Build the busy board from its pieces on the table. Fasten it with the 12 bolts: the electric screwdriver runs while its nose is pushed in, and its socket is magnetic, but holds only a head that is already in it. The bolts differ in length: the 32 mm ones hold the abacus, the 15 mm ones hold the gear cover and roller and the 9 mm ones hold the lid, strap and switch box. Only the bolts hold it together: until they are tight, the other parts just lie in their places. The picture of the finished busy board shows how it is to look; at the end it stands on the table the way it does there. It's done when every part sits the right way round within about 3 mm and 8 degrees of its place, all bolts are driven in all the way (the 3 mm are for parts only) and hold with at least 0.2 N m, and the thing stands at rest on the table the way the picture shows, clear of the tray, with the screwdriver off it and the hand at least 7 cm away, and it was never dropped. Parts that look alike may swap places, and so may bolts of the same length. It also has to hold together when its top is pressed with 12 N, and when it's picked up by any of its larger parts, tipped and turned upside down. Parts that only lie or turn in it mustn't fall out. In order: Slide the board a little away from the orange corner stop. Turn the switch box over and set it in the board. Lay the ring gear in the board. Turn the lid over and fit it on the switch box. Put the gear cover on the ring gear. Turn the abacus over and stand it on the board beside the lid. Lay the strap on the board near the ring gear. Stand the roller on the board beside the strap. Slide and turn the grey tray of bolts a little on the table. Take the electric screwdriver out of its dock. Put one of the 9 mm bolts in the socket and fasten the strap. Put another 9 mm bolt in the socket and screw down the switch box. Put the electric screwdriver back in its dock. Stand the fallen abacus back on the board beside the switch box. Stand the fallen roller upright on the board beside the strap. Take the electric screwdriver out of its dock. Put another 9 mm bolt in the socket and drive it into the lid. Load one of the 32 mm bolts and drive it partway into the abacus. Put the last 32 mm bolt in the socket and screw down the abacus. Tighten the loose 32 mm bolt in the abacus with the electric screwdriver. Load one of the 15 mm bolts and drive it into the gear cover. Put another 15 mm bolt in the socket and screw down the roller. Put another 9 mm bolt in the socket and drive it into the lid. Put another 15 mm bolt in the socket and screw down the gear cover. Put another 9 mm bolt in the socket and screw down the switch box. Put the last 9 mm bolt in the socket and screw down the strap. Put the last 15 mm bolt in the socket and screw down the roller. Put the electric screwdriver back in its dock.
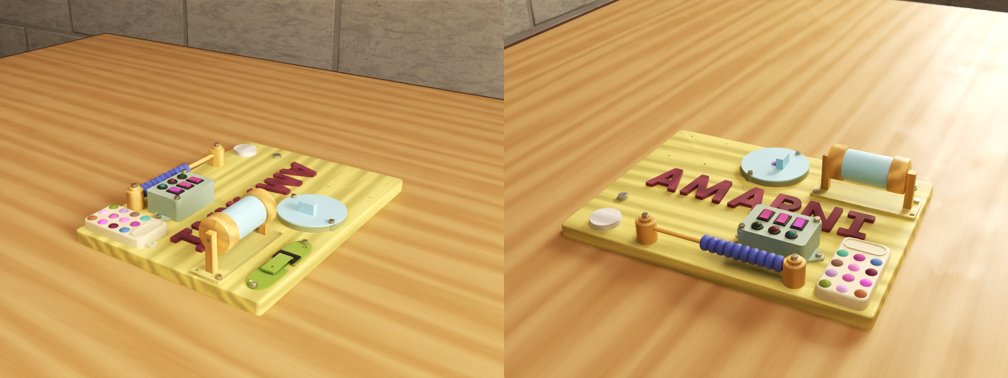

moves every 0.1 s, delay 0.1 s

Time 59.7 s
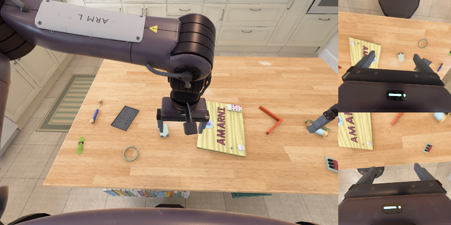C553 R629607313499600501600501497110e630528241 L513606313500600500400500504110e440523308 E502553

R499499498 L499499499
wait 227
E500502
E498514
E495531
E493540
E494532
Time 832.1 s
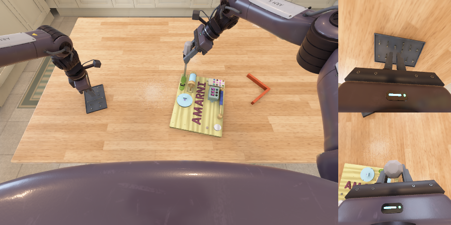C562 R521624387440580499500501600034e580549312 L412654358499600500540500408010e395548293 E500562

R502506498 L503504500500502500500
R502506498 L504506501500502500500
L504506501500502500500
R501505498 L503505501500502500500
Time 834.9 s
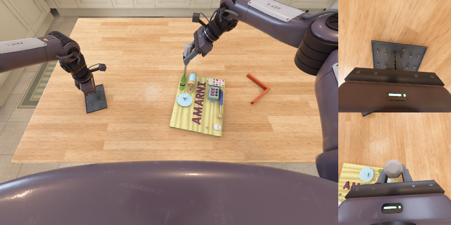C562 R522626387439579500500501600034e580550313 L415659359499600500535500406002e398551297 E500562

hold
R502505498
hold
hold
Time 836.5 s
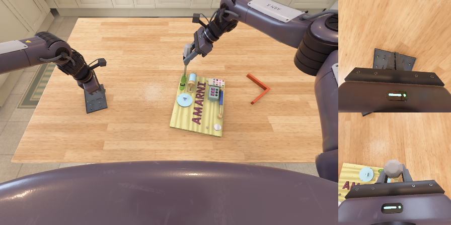C562 R522627387439579500500501600034e580551313 L428651360512597521546513412002e389549287 E500562

L552494503523489481500
L552494503523490480500
L551493502522490478500e495517489
R502506498 L550491502522491477500
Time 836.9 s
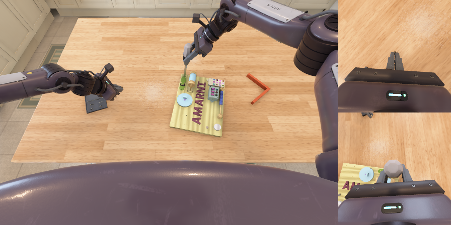C562 R522627387439579500500500600034e580551313 L450648362531578554565524428002e382555276 E500562

L549490501521492477500
L549491499521493476500
L549491499521495476500
L547490498520496476500
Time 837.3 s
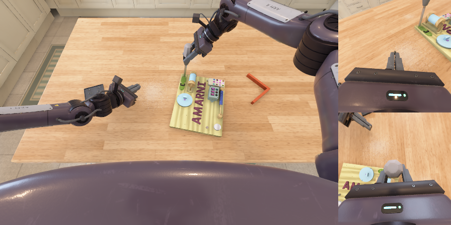C562 R522627388439579500500501600034e580551313 L471643363545544578580518443002e384566277 E500562

L543491498518496477500
L538493497516497480500e539544515
L529495497513499485500
L519497498508500491500
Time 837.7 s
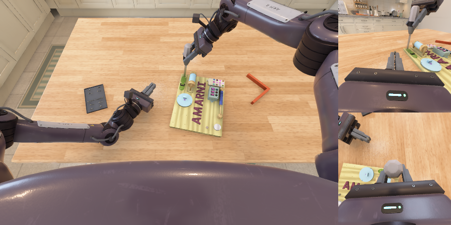C562 R522627388439579500500501600034e580551313 L488640362550507586586504450002e398586284 E500562

R501506498 L509499499504500496500
hold
hold
L501500499500500500500
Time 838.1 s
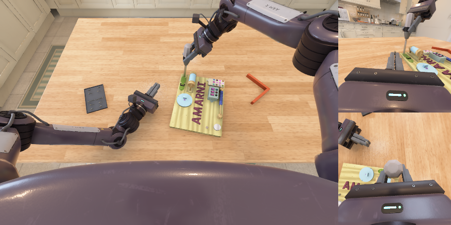C562 R521627388439579500500501600034e579551314 L491639362550500587587502450002e404591285 E500562

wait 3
L500500500
L500500500500500500509
hold
L501499501
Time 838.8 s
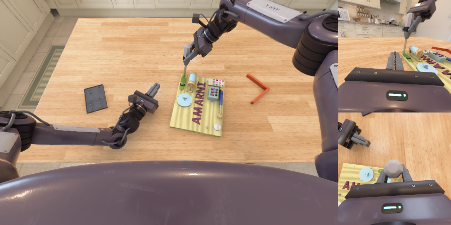C562 R521627388439579500500501600034e579551314 L491639362550500587587502450002e404592285 E500562

L502500503
L503500505500500500509
L504500505
L504500505500500500509
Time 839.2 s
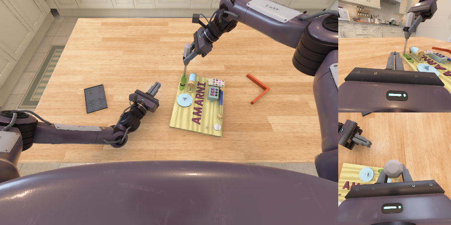C562 R521627388439579500500501600034e579551314 L492640364550500587587502450002e404592285 E500562

L503500504
L502500502
hold
L501500500
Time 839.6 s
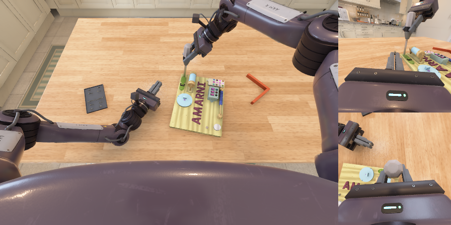C562 R521627388439579500500501600034e579551314 L493640365550500587587502450003e406592286 E500562

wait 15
R501504498
R501502498
R500499498
R500495498
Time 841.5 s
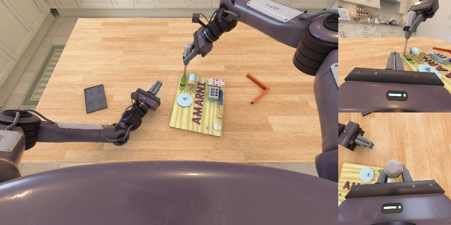C562 R521626387439579499500501600034e579550313 L493640365550500587587501450003e406592286 E500562

R500489499
R500480499
R500470498
R499466498
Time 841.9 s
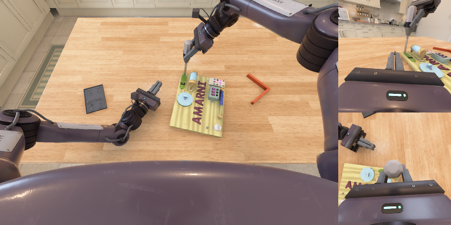C562 R521621387440580499500502600034e580548312 L493640364550500587587501450003e406592285 E500562

R499465498
R497465498
R495468495
R488473491
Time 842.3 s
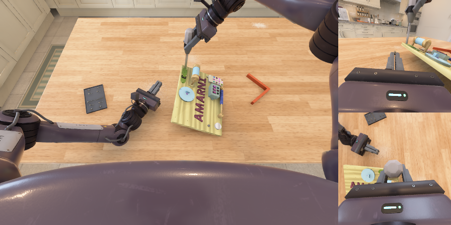C562 R521608386440580499500502600034e581541312 L493640365550500587587502450003e405592285 E500562

R481479485
R474489477
R468495473
R464497471
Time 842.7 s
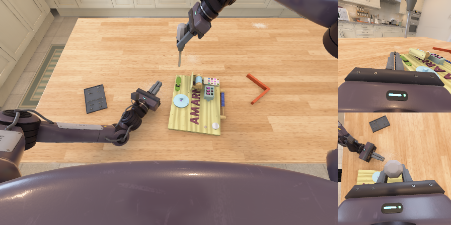C562 R511601379440580500500500600034e585539310 L493640365550500587587502450003e406592286 E500562

R461497469e498503501
R464497470
R470499474
R479502482
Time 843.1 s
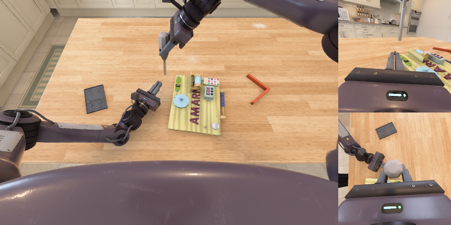C562 R495601367440580500500500600034e587541310 L493640365550500587587501450003e406592286 E500562

R488505489
R496505494
R500504497
R501502498
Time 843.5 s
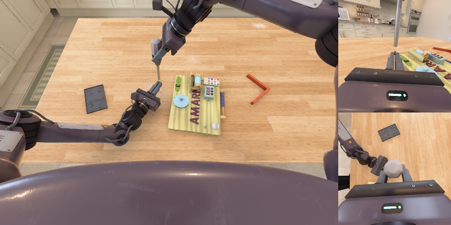C562 R490604363440580500500501600034e586543311 L493640365550500587587501450003e406592286 E500562

hold
hold
hold
hold
hold
hold
hold
hold
hold
hold
hold
hold
hold
hold
hold
hold
hold
hold
hold
hold
hold
hold
L500499499
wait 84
R501499499
R501502498
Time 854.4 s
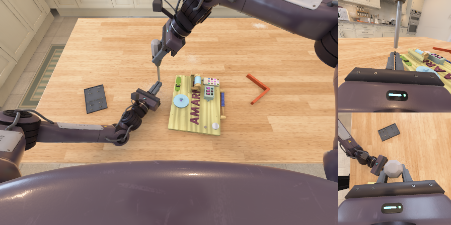C562 R490604363440580500500501600034e586544311 L493640365550500587587501450003e406592286 E500562

R500503497
R500502498
R501501498
R501502498
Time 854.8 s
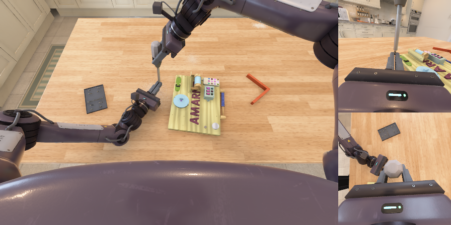C562 R490606363440580500500501600034e586545311 L493640365550500587587501450003e406592286 E500562

R501502498
R500502498
R500502498
L500497499500500500509
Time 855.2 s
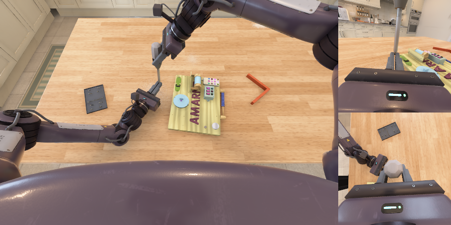C562 R490607363440580500500501600034e586545311 L493640365550500587587502450003e406592286 E500562

L501497499
R501498499
R501495499
R501495500
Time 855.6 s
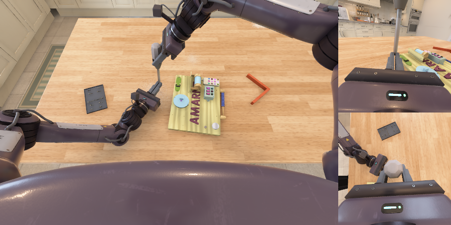C562 R490607363440580500500501600034e586545311 L493640365550500587587501450003e406592286 E500562

hold
R501499500
R501501499
R501504498
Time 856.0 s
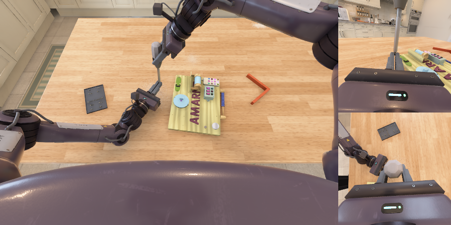C562 R491607363440580500500501600034e586545311 L493640365550500587587501450003e406592286 E500562

R501505498
R502506498
R502507499 L500496499501500499500
R501506499
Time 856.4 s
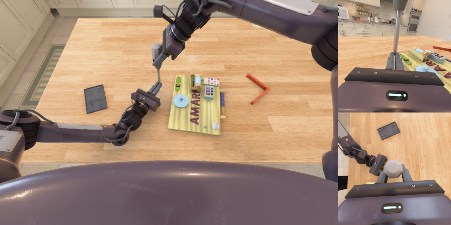C562 R491608363439580500500501600034e586546311 L493641365550501587587502450003e406592286 E500562

R501505498
R501501498 L501496500
R502498498 L501496500
R501497498
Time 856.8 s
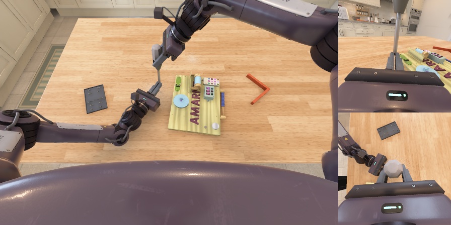C562 R491609363439579500500500600034e586547311 L493641365550501587587501450003e406592286 E500562

R501498498
R501499498
R501499498
hold
hold
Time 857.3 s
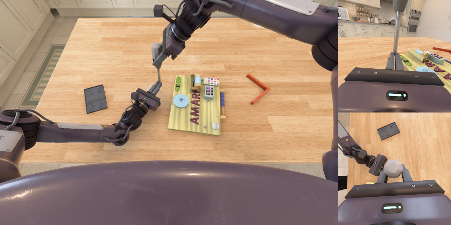C562 R491608363439579500500500600034e586546311 L493640365550500587587501450002e406592286 E500562

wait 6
L500499499500500500514
hold
hold
hold
hold
hold
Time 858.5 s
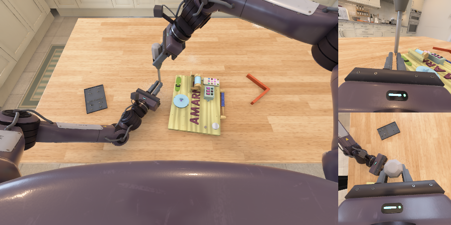C562 R491608363440580499500501600034e586546311 L493640365550500587587501450016e406592286 E500562

hold
hold
hold
hold
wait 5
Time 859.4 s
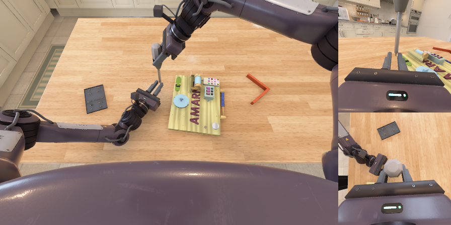C562 R491608363440580500500501600034e586546311 L493640365550500587587501450016e406592286 E500562

hold
R501496499
R501493499
R500488499
R500486498
R501487499
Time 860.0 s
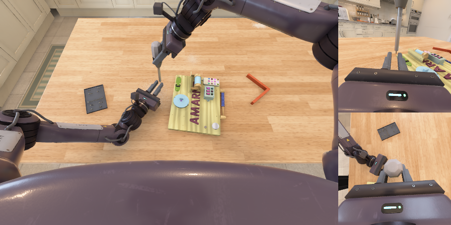C562 R491606363440580500500501600034e586545311 L493640365550500587587501450016e406592286 E500562

R501490499
hold
hold
hold
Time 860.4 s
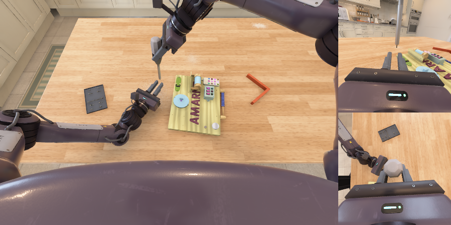C562 R491602363440580500500501600034e586543311 L493640365550500587587501450016e406592286 E500562

hold
hold
hold
R501498499
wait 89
R502499498 L500499498
R507499497e503497498 L497500495
R513500495 L492501491499500502500
R524500492 L482501489496500506500
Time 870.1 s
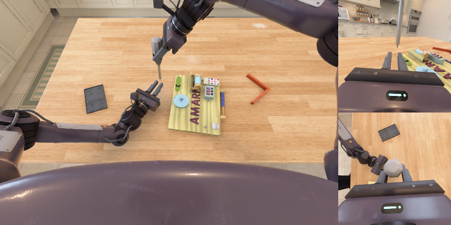C562 R492602363440580500500501600034e587542310 L492640364550500587587501450016e405592285 E500562

R532501490501500500500 L473502490493501510503
R540503489 L465505495490501514500e470465492
R543504488501499501500 L459508500487502518500
R544504487501499501500 L455508504486503520500
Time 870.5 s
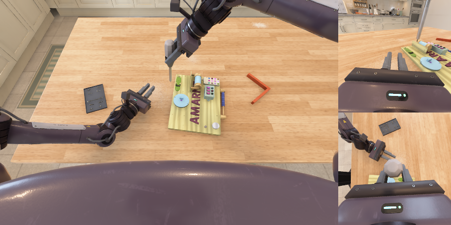C562 R505603360440580501501499600034e598543305 L481642361549516586586508449016e394582282 E500562

R544504487501500500500 L453507505485504520494
R544503486 L452507504484505520500
R544502485501500500500e526499475 L452508502483506520493
R546503485 L452509502483506520500e493474495
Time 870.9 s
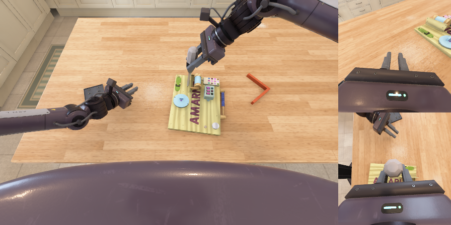C562 R524605355439579502500498600034e612545294 L461645363544548576578521441016e382565274 E500562

R546504486501500500500e522501473 L452508502483507520500
R543507486 L451510502482508520500e501487506
R537504489501499500500e514499478 L451506504482508518500
R528512490 L450509500481509518500e511489521
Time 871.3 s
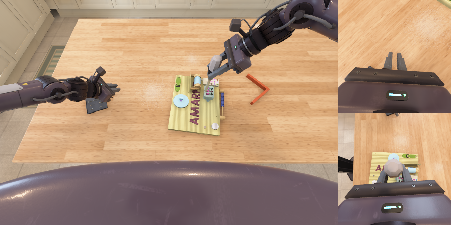C562 R543608349439579503500496600034e623547282 L439650365532576556564526428012e380555273 E500562

R518514494501500500500e505504491 L450504500481510517497
R509521496 L451504500481510516507e522485534
R503524497e499510502 L452506499480510516500
R500518500 L457502501482510514500
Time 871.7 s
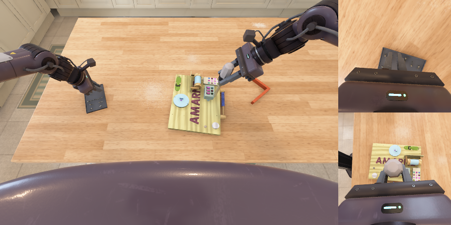C562 R552616346439579503500496600034e626548276 L417653365516595528548517414012e385550282 E500562

R501515498 L462504499484509512500
R500506499 L473501500488507508500
R500502498 L484501500492504505500
R500500498 L492501500496502503500
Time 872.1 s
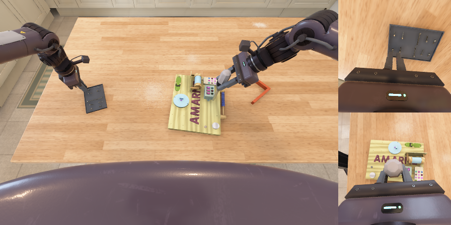C562 R552621346439579503500496600034e626549276 L401653365502600503535502406009e396548294 E500562

L498500499
L500500498
hold
hold
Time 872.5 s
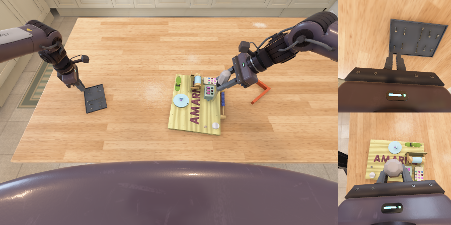C562 R552622346439579503500496600034e626550276 L399654365500600500533500406009e399549297 E500562

hold
hold
hold
hold
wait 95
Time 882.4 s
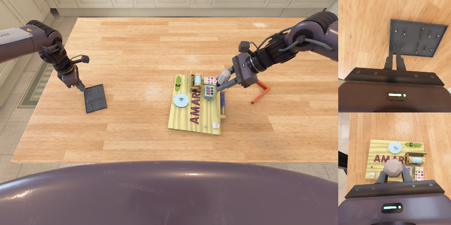C562 R552622346439579503500496600034e626550276 L399654365500600500533500406009e399549297 E500562

hold
hold
hold
hold
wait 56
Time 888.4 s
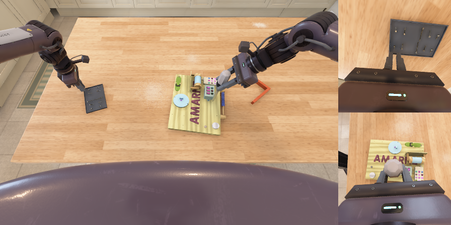C562 R552622346439579503500496600034e626550276 L399654365500600500533500406009e399549297 E500562

hold
hold
hold
hold
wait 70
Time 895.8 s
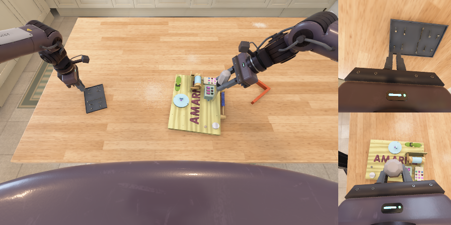C562 R552622346439579503500496600034e626550276 L399654365500600500533500406009e399549297 E500562

hold
hold
hold
hold
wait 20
